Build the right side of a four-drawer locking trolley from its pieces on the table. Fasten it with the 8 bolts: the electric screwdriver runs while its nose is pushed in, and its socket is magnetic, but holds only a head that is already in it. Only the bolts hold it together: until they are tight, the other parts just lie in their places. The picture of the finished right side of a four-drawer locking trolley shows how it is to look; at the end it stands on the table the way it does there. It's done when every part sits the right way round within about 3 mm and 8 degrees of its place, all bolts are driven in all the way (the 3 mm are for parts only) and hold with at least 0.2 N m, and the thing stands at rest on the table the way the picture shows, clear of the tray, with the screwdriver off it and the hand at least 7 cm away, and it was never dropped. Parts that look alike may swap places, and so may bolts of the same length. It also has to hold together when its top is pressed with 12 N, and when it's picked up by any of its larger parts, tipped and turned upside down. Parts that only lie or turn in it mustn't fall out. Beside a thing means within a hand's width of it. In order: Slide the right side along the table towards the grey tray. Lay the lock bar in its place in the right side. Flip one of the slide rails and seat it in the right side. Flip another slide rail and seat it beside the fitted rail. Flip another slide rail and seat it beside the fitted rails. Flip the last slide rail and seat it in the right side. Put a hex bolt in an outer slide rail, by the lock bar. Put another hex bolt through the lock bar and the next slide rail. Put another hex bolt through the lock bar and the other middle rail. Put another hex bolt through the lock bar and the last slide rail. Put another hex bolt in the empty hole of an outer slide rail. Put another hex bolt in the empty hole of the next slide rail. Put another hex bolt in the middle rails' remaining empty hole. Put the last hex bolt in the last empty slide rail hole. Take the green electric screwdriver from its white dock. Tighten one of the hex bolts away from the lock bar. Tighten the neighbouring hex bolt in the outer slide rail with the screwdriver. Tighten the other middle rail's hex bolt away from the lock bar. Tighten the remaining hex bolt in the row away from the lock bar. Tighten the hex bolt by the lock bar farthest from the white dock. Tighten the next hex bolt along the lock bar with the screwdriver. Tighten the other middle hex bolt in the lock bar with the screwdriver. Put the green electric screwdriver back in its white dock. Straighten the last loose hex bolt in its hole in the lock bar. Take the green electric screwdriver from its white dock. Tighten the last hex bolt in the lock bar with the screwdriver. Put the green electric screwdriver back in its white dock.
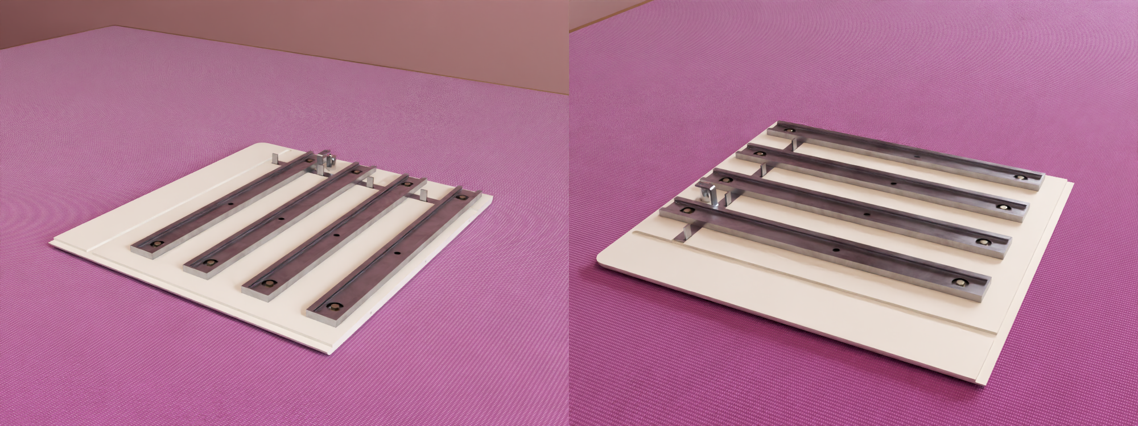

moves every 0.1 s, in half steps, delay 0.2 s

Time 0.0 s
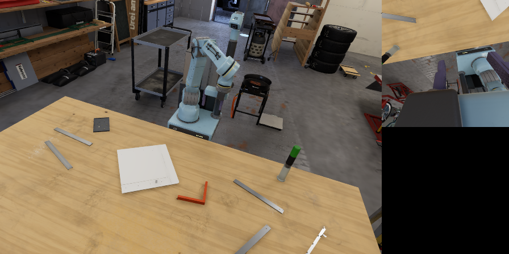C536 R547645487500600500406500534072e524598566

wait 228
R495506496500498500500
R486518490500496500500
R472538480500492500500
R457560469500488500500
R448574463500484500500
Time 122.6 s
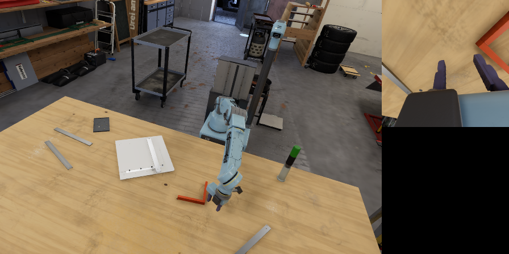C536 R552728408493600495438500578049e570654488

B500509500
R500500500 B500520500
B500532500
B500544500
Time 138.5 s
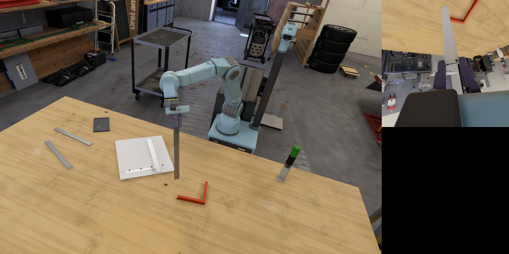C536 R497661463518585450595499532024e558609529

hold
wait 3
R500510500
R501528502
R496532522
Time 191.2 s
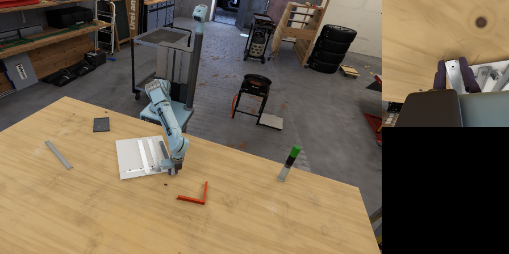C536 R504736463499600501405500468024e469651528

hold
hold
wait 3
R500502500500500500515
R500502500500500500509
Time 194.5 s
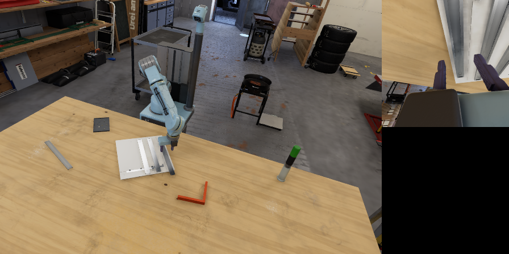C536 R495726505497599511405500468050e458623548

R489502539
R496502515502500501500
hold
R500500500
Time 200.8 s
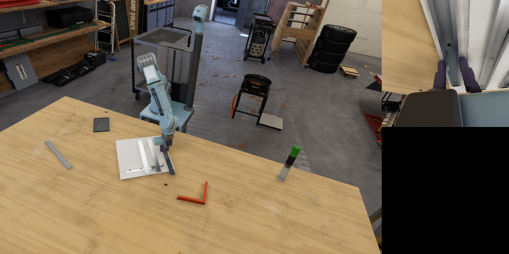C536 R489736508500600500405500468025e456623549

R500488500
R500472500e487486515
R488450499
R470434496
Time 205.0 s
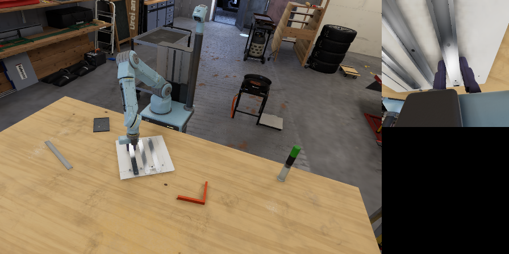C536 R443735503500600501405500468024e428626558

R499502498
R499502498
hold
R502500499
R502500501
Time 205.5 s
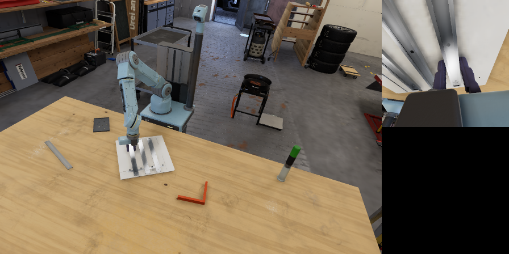C536 R442736502500600500405500468024e427626557

R503500503
R499500502
R499500502500500500500
R500502500
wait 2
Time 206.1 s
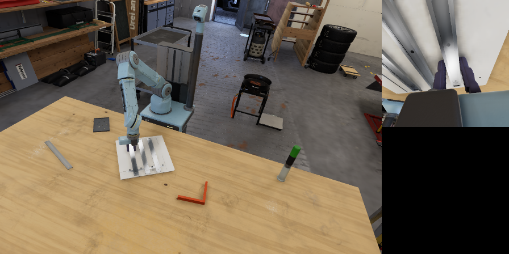C536 R443736503500600500405500468024e428626557

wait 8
R501502498500500500514
R501502498500500500508
hold
hold
R500500500500500500504
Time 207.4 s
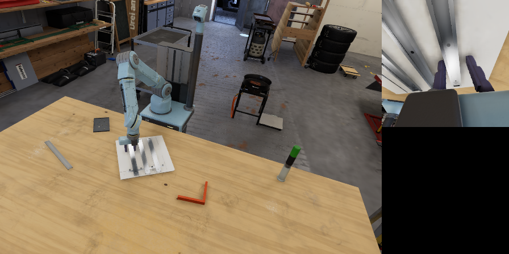C536 R443736503500600500405500468033e428626557

R502496501
R504488501
R501470502
R499456502
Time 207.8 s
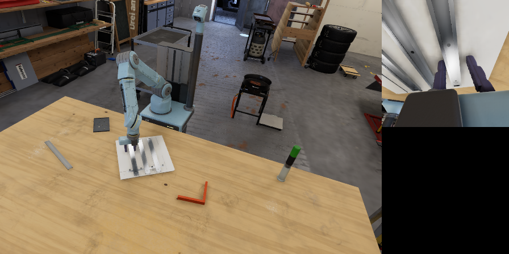C536 R443736503500600500405500468036e428626557

R500454500
R500462500e497486520
R500478500
hold
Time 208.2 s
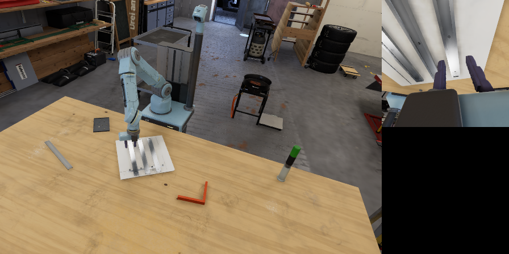C536 R443727503500600500405500468036e429621563

R501500498
hold
hold
hold
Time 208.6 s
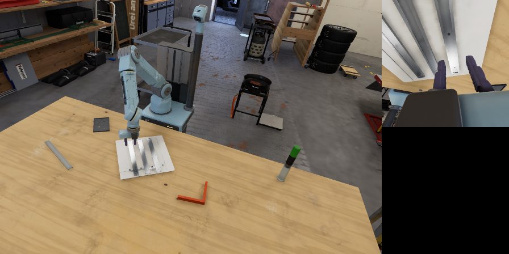C536 R443725503500600500405500468036e428621563

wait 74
R498500499500500500514
R487500494502496501500
R471502486504490501500
R451506476504484501500
R432506467506478502500
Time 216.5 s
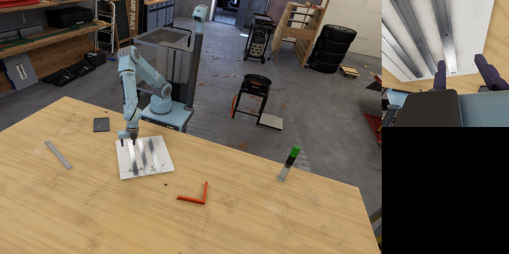C536 R440725501499600501406500465050e427622562

R419506461507474504500
R414504459507472504500
R412504459507470504500
R414508457505470505500
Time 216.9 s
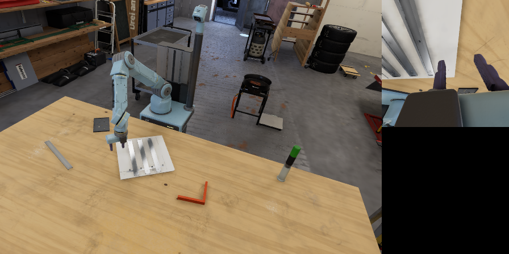C536 R424726493497600506415500448050e420630558

R424510460505472505500
R430508462505476505500
R446506470503482505500
R464502482501488502500
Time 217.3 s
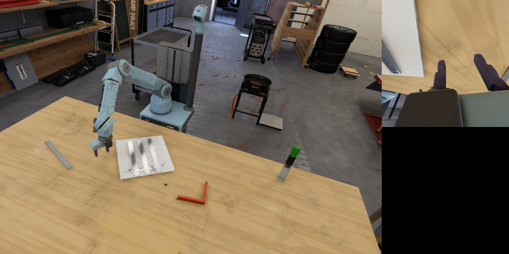C536 R406728484492599509428500431050e416640553

R484500491501494502500
hold
hold
hold
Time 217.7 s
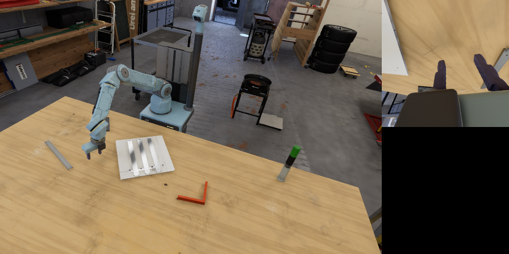C536 R401728482490599510432500427050e416644551

hold
B500496500
B500486500
B500474500
B500463500
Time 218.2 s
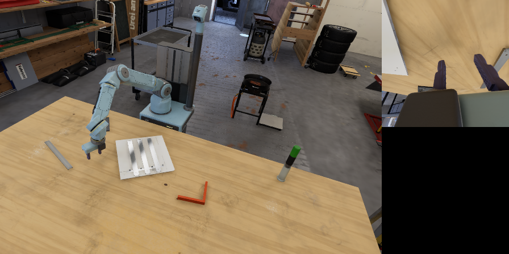C536 R399728482489599510432500427050e413644551

B500454500
B499446500
B499440500
B500438500
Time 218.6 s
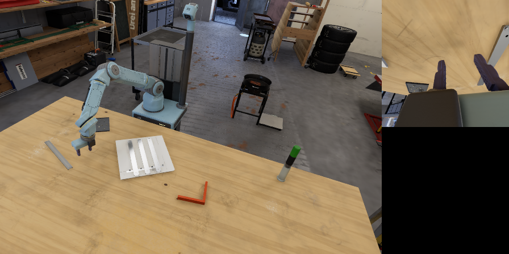C536 R381728489490599510432500427050e395644558

B500437500
B499438500
B499443500
B500450500
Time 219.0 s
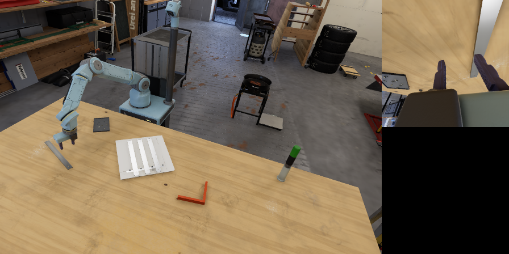C536 R358728497490599510432500427050e376644565

B500457500
B500466500
B500477500
B500488500
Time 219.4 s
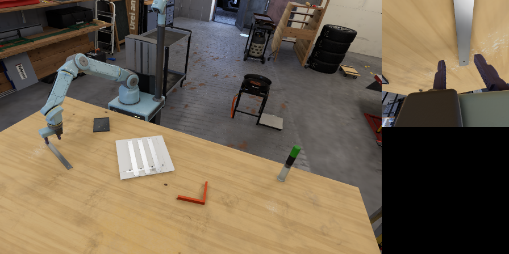C536 R336728505490599510432500427050e351644574

hold
hold
hold
hold
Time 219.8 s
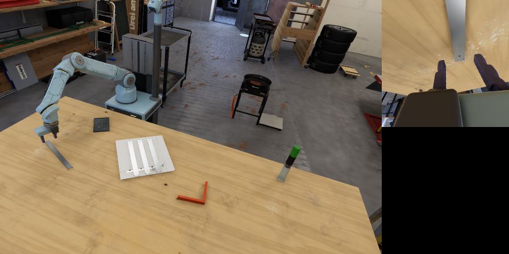C536 R334728506490599510432500427050e348644575

hold
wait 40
R500500500500500500486
R491506504497500497500
R481512507495500495500
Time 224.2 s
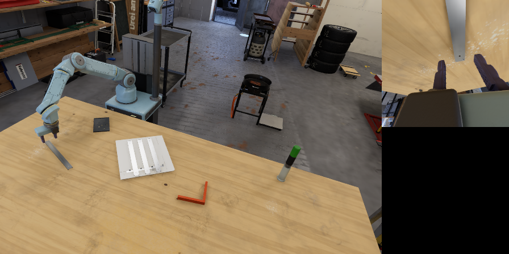C536 R334728506490599510432500427050e348644575

R470518510492498492500
R468522512491498489500
R468524512493500490500
R475522508492500492500
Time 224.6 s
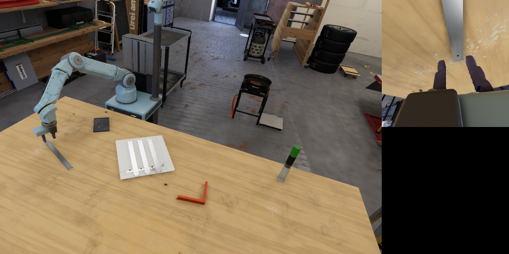C536 R330731507493600506432500427036e344645577

R484518506
R490516506497500497500
R496516501
R498516501
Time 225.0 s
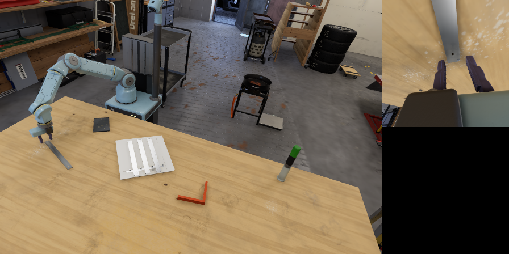C536 R324736510500600500432500426036e337648581

hold
R500504500
hold
hold
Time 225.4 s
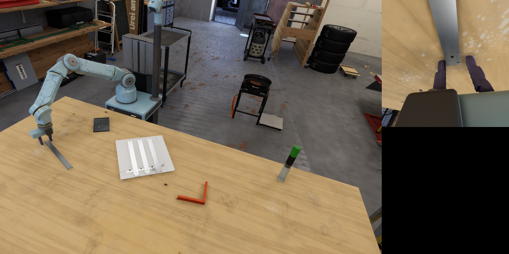C536 R324738510500600500432500426036e337649581

hold
hold
R499500502
hold
hold
R500500500500500500481
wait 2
R500500500
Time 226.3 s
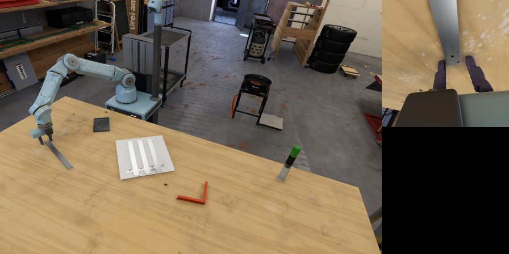C536 R324738510500600500432500426024e337649581

hold
hold
R500500500500498500490
hold
hold
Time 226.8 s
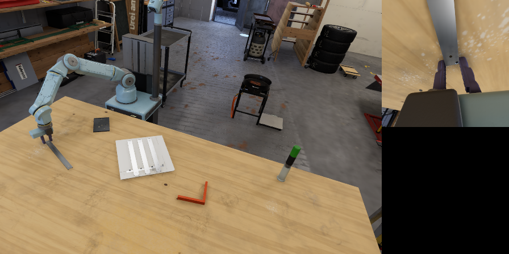C536 R324738510500600500432500426024e337649581

hold
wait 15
R500486500
R500468500
R502442501500500500500
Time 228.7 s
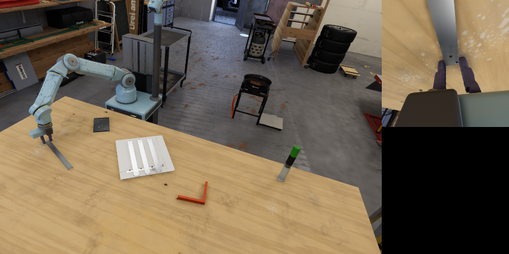C536 R324738510500600500433500426024e337649581

R502424501
R504414499
R504410499e514462516
R502408499
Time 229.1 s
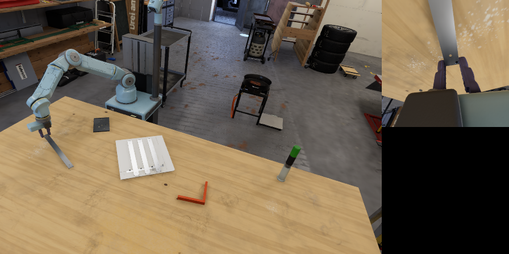C536 R324722510500600500433500426025e340641584

R501410498
R505412495
R504412495
R502412494
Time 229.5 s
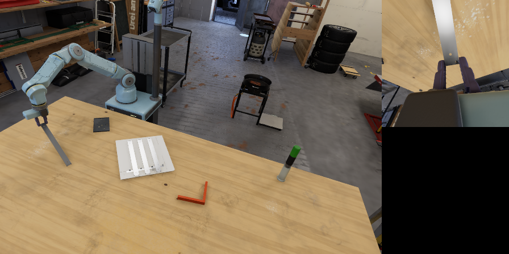C536 R325702509500600500433500426024e345633587

R502412494
R506414493
R508414492
R511416489
